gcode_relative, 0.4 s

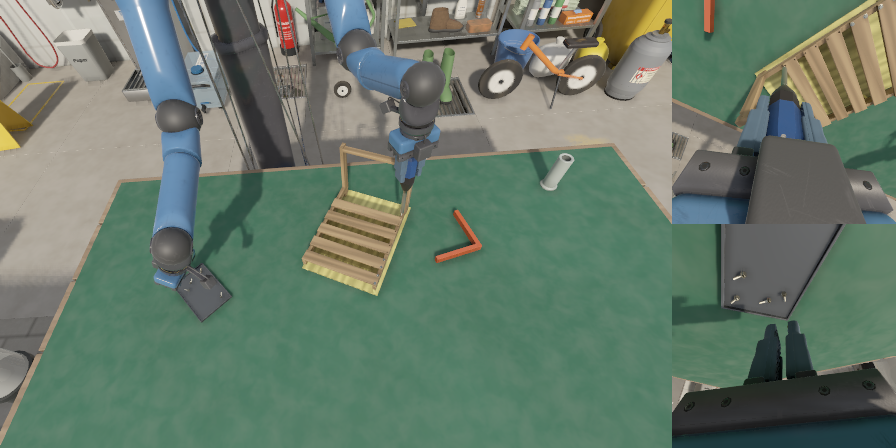R 442 -479 69, -33 -28 -90, 68 -73 -3, 11. L 606 108 238, -1 1 -100, -13 -99 -1, 34. Base. Camera 994 -290 802, -52 26 -81, 53 85 -6

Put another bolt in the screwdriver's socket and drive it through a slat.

T1 G91 G1 X-2.6 Y-7.1 Z-22.3 A-1.1 B0.3 C-2.2 S11.3
T2 G91 G1 X0.0 Y0.0 Z0.0 A0.0 B0.0 C0.0 S24.0
